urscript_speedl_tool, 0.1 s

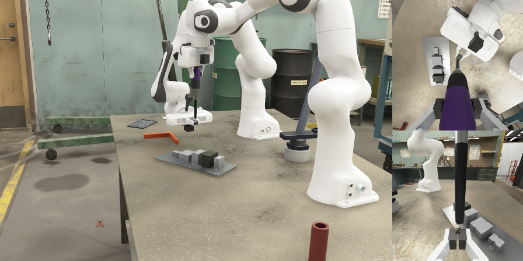R 1 460 1739, 40 0 -92, -92 0 -40, 3. L 4 258 1728, 0 100 0, 58 0 82, 37. Camera 1346, 0 27 96, 100 -1 0

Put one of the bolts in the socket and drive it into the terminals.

speedl(in_tool([0.009, 0.000, 0.000, 0.00, 0.00, 0.00]), a=5) # right
rq_move(236) # right
speedl(in_tool([0.003, 0.001, 0.025, 0.00, 0.00, 0.00]), a=5) # left
rq_move(255) # left
